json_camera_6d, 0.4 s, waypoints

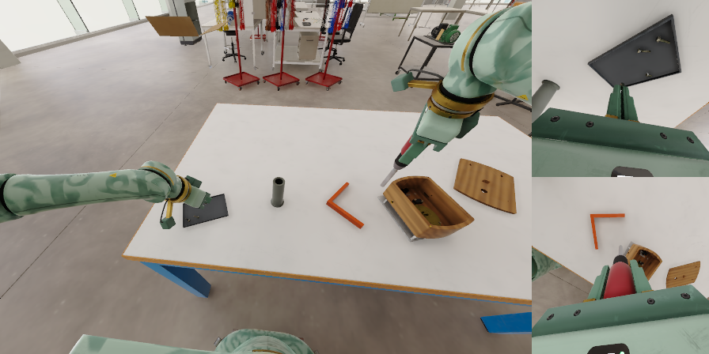R 322 -57 397, 14 50 85, 56 -75 35, 35. L -195 72 579, 24 29 93, -89 -32 33, 2. Base. Head 6 48. Camera 1298, 0 -67 -74
{"right": {"position": [0.322, -0.057, 0.397], "rotation": [-0.814, -0.432, 0.388, 0.564, -0.748, 0.349], "gripper": 0.035}, "left": {"position": [-0.195, 0.072, 0.579], "rotation": [-0.392, 0.901, -0.183, -0.889, -0.320, 0.328], "gripper": 0.002}, "base": [0.000, 0.000, 0.000], "head": [0.096, 0.833]}

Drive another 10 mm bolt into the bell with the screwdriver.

{"right": {"position": [0.242, -0.067, 0.395], "rotation": [-0.815, -0.435, 0.384, 0.564, -0.747, 0.351], "gripper": 0.025}, "left": {"position": [-0.170, 0.068, 0.572], "rotation": [-0.767, 0.622, 0.158, -0.565, -0.771, 0.294], "gripper": 0.004}, "base": [0.000, 0.000, 0.000], "head": [0.096, 0.833]}
